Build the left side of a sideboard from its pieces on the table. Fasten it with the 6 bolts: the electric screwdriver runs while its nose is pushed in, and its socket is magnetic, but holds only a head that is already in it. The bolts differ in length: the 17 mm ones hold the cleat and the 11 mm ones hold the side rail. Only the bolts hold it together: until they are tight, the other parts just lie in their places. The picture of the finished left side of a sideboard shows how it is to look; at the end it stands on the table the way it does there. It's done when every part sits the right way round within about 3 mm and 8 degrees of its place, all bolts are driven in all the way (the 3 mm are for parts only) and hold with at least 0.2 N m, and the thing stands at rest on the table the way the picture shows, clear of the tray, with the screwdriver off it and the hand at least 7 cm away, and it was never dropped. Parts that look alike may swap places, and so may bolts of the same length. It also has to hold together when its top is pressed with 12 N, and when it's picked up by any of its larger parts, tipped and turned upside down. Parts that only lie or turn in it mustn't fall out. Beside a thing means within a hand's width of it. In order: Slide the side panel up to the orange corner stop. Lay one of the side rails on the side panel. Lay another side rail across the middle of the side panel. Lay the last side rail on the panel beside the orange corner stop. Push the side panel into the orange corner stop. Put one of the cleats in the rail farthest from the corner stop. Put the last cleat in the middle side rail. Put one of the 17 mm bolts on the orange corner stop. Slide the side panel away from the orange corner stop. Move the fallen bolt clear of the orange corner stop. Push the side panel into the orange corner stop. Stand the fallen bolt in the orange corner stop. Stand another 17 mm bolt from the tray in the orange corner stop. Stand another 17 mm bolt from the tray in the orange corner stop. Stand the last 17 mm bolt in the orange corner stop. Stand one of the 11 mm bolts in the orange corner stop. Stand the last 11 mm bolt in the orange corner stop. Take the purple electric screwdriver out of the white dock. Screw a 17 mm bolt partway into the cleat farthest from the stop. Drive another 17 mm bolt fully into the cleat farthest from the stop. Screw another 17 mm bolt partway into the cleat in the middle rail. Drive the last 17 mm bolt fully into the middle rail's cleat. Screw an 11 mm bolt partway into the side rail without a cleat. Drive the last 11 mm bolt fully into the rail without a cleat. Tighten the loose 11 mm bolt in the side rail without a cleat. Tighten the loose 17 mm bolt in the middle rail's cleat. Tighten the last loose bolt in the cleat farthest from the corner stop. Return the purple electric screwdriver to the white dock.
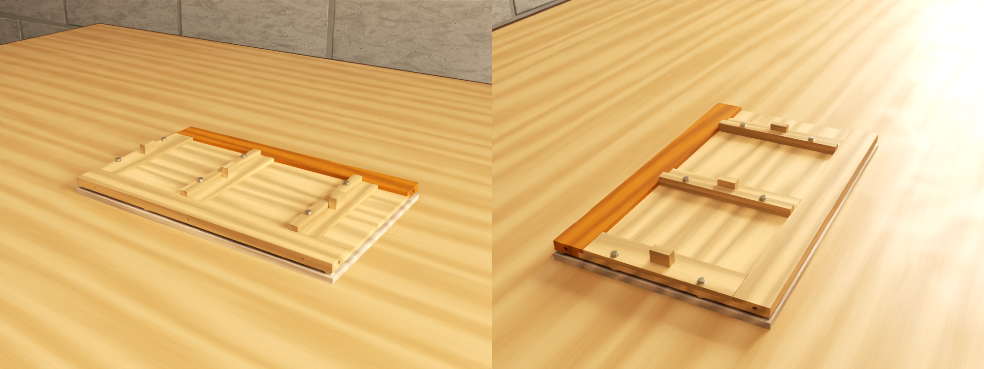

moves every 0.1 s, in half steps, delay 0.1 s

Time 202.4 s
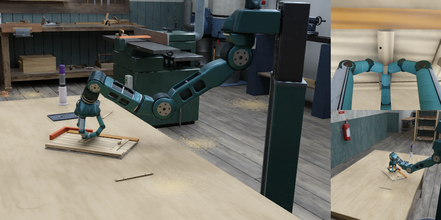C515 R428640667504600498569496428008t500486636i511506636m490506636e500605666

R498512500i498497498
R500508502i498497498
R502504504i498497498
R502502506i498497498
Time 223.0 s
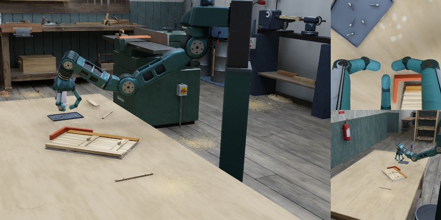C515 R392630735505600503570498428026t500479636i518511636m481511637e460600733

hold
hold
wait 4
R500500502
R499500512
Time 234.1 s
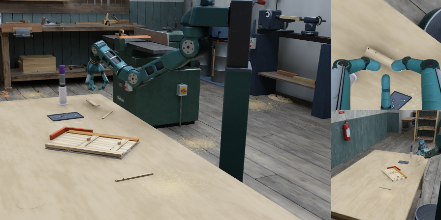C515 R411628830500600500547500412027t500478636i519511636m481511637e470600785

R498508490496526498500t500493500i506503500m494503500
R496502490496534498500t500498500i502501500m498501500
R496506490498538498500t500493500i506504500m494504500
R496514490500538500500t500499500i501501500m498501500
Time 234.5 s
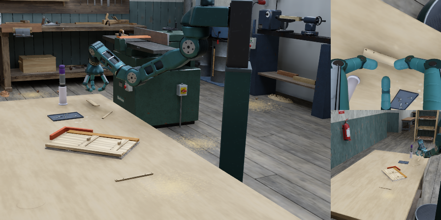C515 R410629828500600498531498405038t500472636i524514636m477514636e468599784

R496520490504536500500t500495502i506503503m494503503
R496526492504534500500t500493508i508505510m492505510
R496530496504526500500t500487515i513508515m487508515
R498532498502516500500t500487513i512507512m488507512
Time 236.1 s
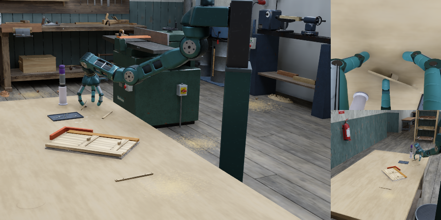C515 R406643825500600500497500400079t500452653i542524652m458524653e465597779

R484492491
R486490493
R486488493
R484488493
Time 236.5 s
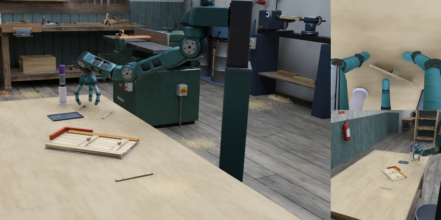C515 R403642823500600500497500400079t500452653i542524652m458524653e462593779

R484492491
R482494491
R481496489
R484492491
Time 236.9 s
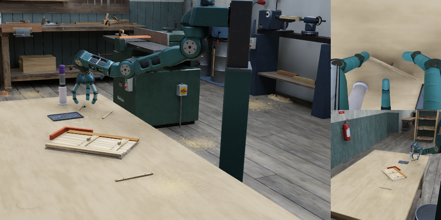C515 R399640821500600500497500400079t500452653i542524652m458524653e460588778

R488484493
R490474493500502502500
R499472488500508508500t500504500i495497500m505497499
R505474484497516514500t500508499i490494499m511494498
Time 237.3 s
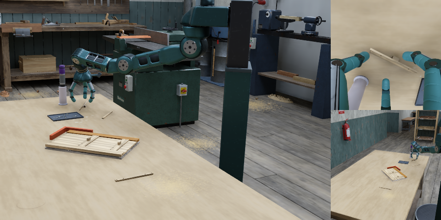C515 R396637819500600500497500400079t500452653i542524652m458524653e457583777

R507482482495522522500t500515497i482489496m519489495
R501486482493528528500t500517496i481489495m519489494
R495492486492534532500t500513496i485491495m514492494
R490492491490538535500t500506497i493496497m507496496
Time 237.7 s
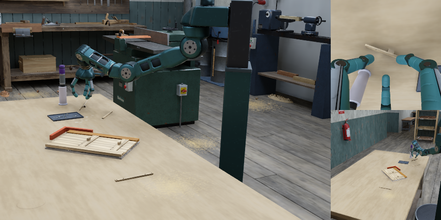C515 R397632816484599498482496402045t500466650i526515649m475514649e461594776

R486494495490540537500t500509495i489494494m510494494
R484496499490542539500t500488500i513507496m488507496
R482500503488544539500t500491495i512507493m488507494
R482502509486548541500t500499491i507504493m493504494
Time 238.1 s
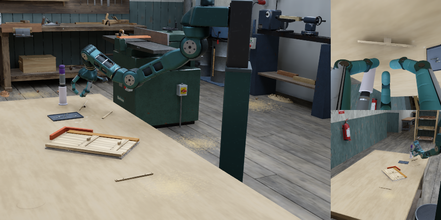C515 R393631814458591500458481411025t500474646i516509643m484509643e466601775

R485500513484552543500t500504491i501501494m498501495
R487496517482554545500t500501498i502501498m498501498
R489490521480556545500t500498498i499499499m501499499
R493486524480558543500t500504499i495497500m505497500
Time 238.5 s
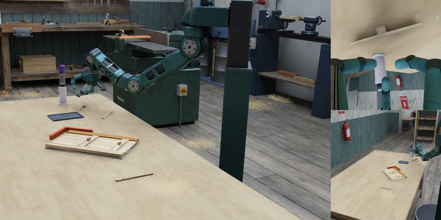C515 R389630817434574511439455435042t500470638i525515637m475515637e470608775

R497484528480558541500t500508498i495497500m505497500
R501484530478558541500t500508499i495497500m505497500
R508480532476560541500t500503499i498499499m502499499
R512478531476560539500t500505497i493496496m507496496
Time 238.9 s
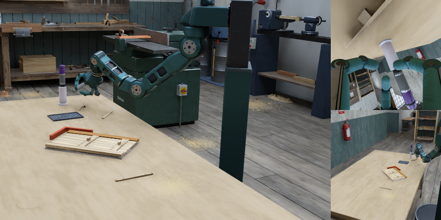C515 R388626823423555532436429471032t500476637i521512637m479512637e474612775

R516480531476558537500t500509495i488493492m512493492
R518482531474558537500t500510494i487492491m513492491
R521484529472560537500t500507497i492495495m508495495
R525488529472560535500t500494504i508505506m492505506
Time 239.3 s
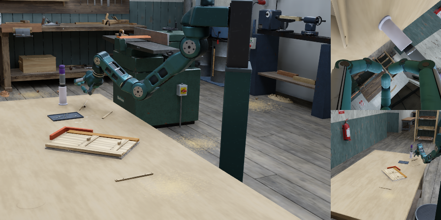C515 R391622831429542556455411510010t500485632i511506630m489506630e476614775

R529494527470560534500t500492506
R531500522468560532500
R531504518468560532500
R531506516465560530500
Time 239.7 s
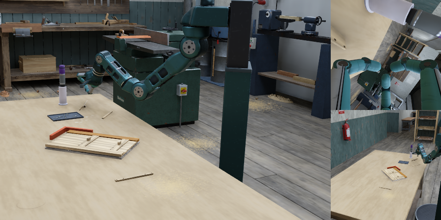C515 R397620837447541574489410542024t500480636i517510635m483510635e476614776

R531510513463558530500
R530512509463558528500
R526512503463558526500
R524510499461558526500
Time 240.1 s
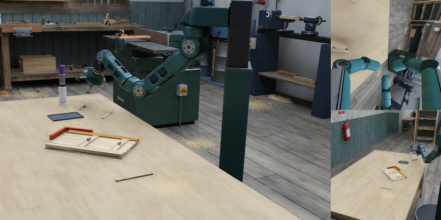C515 R404623839471553580530426560026t500479637i519511636m481511636e476613777

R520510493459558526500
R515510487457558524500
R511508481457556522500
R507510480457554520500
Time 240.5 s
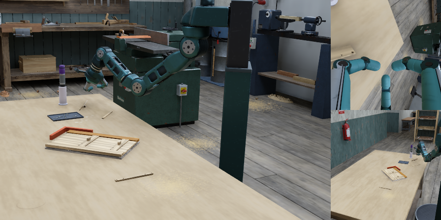C515 R409625838492572569567452557026t500479637i519511636m481511636e475610780

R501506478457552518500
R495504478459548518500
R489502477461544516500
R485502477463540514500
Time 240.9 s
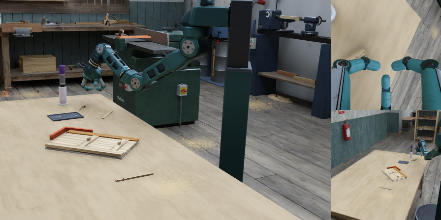C515 R410627833502589545590478538026t500479637i519511636m481511636e473605784

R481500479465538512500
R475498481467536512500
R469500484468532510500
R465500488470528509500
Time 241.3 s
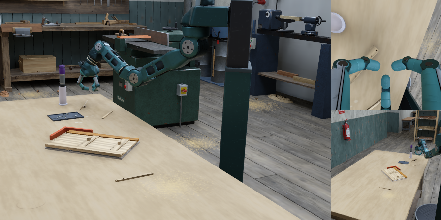C515 R406628827503598519599494515026t500479637i519511636m481511636e471600787

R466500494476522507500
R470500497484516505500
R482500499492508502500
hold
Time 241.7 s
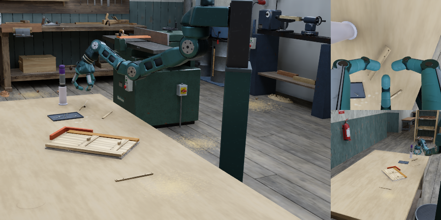C515 R399628825501600501600499498026t500479637i519511636m481511636e468592790

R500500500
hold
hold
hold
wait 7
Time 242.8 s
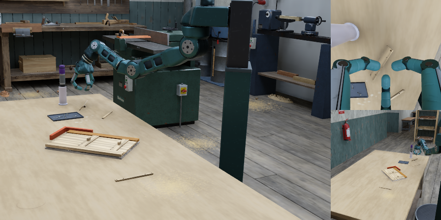C515 R398628825500600500600500497026t500479637i519511636m481511636e468592790

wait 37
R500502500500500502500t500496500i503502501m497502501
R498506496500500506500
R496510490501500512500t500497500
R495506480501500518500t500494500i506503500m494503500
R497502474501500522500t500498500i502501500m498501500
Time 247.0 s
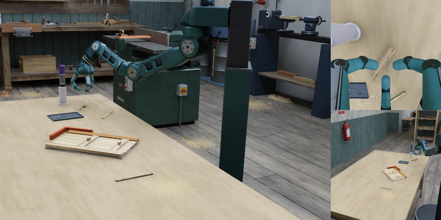C515 R397629824496600500600504497032t500475637i521512637m479512637e469595789

R501504470501498524500t500493500i506503500m494503500
R506510468499498526500t500499500i501501500m499501500
R510520463499498526500t500495502i506503503m494503503
R514526463499498524500t500493508i509505510m491505510
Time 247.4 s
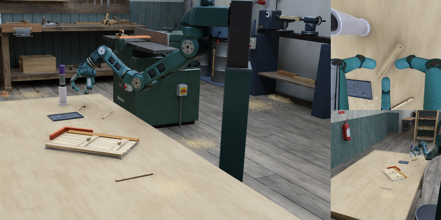C515 R397630818478598501598522498043t500470637i526515637m474515637e476608785

R511530471501498518500t500486515i509505513m491505513
R507532486500498510500t500486513i512507512m488507512
R502532494
R498530500t500495502
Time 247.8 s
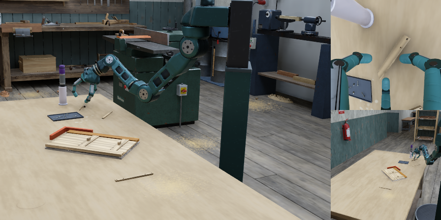C515 R399636812466594501594534500068t500457650i537521650m463521650e484619780

R494522500t500498500
R490514500
R486502501
R484492501
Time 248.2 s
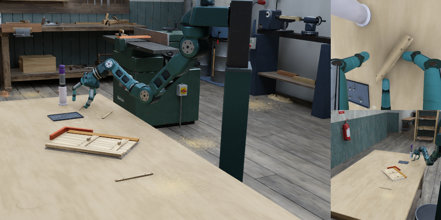C515 R398641812466594500594534500079t500452653i541524652m459524652e484619779

R482488499
R482490499
R482490499
R482492501
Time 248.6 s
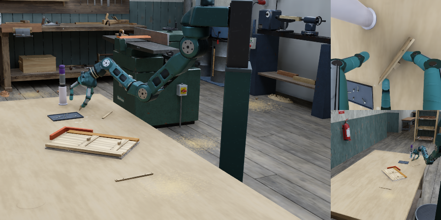C515 R394639812466594500594534500079t500452653i541524652m459524652e482617780

R480496501
R480496501
R484486499
R488474499
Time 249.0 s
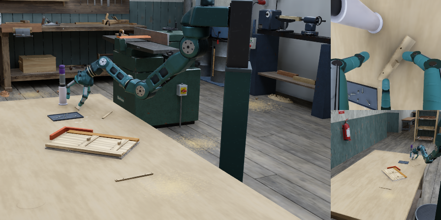C515 R390638812466594500594534500079t500452653i541524652m459524652e479614780

R496460498
R502454500
R508456500
R508466500
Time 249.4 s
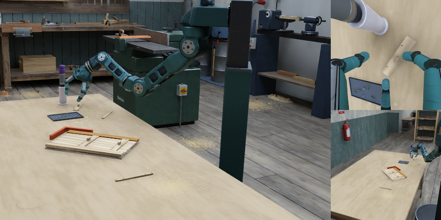C515 R389630812465594501594535500079t500452653i541524652m459524652e476611781

R506482500
hold
hold
hold
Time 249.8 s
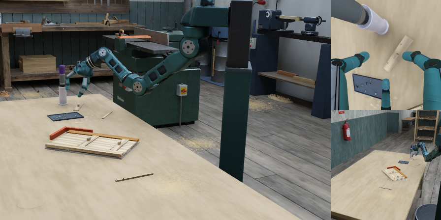C515 R390626812466594501594534500079t500452653i541524652m459524652e476610782

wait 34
R498498498
R495494488500498500500
R491490474500494500500
R482482455500490500500
R475476435500486500500
